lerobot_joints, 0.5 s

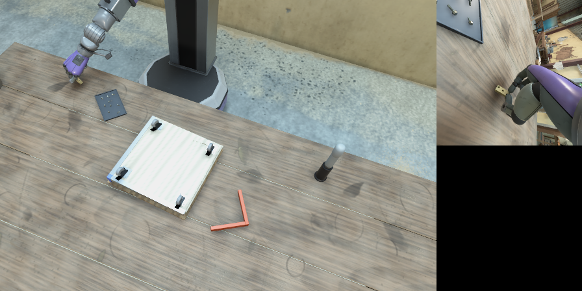R joints 13 66 69 -32 -27 3, 647 -198 24, -2 -46 -89, 100 -3 -1, 0, tips 18 37 104, 19 56 104, 7 33 70, -8 28 64, -17 31 57. Torso joints 690. Base. Camera 1391 686 1107, -51 -14 -85, -35 93 5
{"j1.pos": 13.3, "j2.pos": 66.3, "j3.pos": 68.7, "j4.pos": -32.3, "j5.pos": -27.2, "j6.pos": 2.7, "grip.pos": 0, "thumb_x.pos": 17.7, "thumb_y.pos": 36.6, "thumb_z.pos": 104.2, "index_x.pos": 19.1, "index_y.pos": 56.4, "index_z.pos": 103.9, "middle_x.pos": 6.9, "middle_y.pos": 32.6, "middle_z.pos": 70.1, "ring_x.pos": -8.0, "ring_y.pos": 28.4, "ring_z.pos": 63.6, "little_x.pos": -16.6, "little_y.pos": 31.2, "little_z.pos": 56.5, "t1.pos": 690.0, "forward.pos": 0.0, "left.pos": 0.0, "turn_left.pos": 0.0}

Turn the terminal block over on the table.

{"j1.pos": 5.6, "j2.pos": 62.5, "j3.pos": 73.9, "j4.pos": -72.4, "j5.pos": -35.4, "j6.pos": 31.2, "grip.pos": 0, "thumb_x.pos": 17.8, "thumb_y.pos": 40.7, "thumb_z.pos": 101.3, "index_x.pos": 20.4, "index_y.pos": 51.8, "index_z.pos": 100.8, "middle_x.pos": 6.9, "middle_y.pos": 32.5, "middle_z.pos": 70.8, "ring_x.pos": -8.1, "ring_y.pos": 28.5, "ring_z.pos": 62.4, "little_x.pos": -15.9, "little_y.pos": 30.5, "little_z.pos": 57.6, "t1.pos": 690.0, "forward.pos": -0.1, "left.pos": -0.1, "turn_left.pos": 0.0}
